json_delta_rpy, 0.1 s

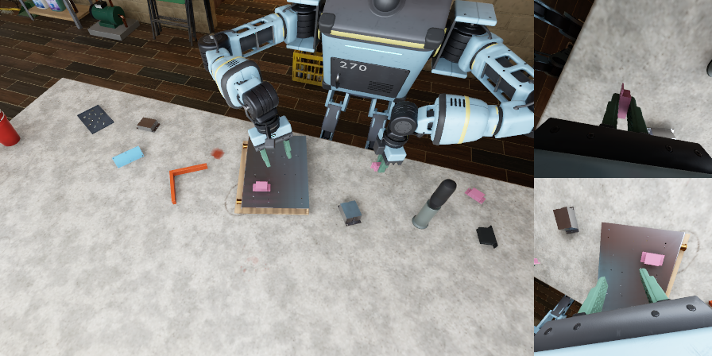R 546 -182 160, 2 23 -97, 62 -76 -16, 57. L 397 122 65, 1 -3 -100, 92 40 0, 15. Base. Camera 1098 9 857, -55 -23 -81, -34 94 -3

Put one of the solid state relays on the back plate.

{"right": {"position": {"x": -4.5, "y": 13.1, "z": 6.6}, "rotation": {"roll": 3.0, "pitch": -2.0, "yaw": 5.1}}, "left": {"position": {"x": 6.0, "y": -7.5, "z": 8.6}, "rotation": {"roll": -2.5, "pitch": -0.9, "yaw": -6.6}, "grip": 0.00}}
